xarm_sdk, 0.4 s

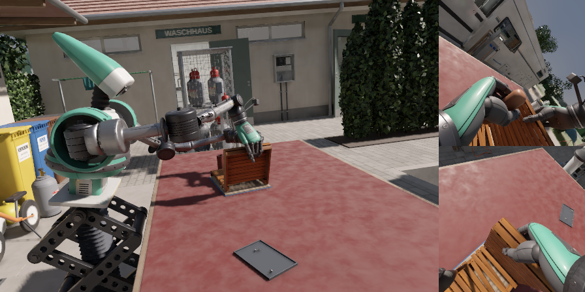R 631 16 164, 4 41 -91, 42 -83 -36, 0, tips 25 43 125, 20 66 123, 4 50 126, -12 54 121, -28 103 103. L 668 145 198, -14 -99 1, -99 14 0, 20, tips 15 -28 125, 21 -63 126, 4 -63 125, -13 -63 121, -27 -69 110. Base. Camera 358 -1144 481, 12 97 -22, 99 -14 -9
right.set_servo_cartesian([631.1, 15.5, 164.2, -158.7, -11.7, 22.4])
right.set_gripper_position(1)
right.move_thumb(24.8, 43.0, 124.9)
right.move_index(20.0, 66.1, 122.8)
right.move_middle(4.0, 50.1, 126.1)
right.move_ring(-11.9, 53.9, 120.7)
right.move_little(-28.2, 102.5, 103.1)
left.set_servo_cartesian([668.2, 145.1, 198.4, -2.5, -89.6, 84.4])
left.set_gripper_position(173)
left.move_thumb(14.6, -28.0, 124.7)
left.move_index(20.7, -62.5, 125.6)
left.move_middle(3.9, -62.6, 125.1)
left.move_ring(-12.8, -63.0, 121.4)
left.move_little(-27.2, -68.6, 109.7)
base.move(0.0, 0.0, 0.0)

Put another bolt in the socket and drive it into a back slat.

right.set_servo_cartesian([631.1, 15.2, 163.9, -160.6, -11.3, 22.5])
right.set_gripper_position(0)
right.move_thumb(22.3, 87.6, 96.7)
right.move_index(20.5, 55.5, 120.4)
right.move_middle(5.1, 35.1, 118.0)
right.move_ring(-11.9, 54.1, 120.7)
right.move_little(-28.1, 103.0, 103.1)
left.set_servo_cartesian([668.1, 145.6, 198.2, 41.8, -89.6, 40.1])
left.set_gripper_position(142)
left.move_thumb(15.1, -31.5, 124.4)
left.move_index(20.8, -62.3, 124.9)
left.move_middle(3.9, -62.7, 125.1)
left.move_ring(-12.7, -63.3, 121.2)
left.move_little(-27.7, -64.7, 109.3)
base.move(-0.1, 0.0, 0.0)
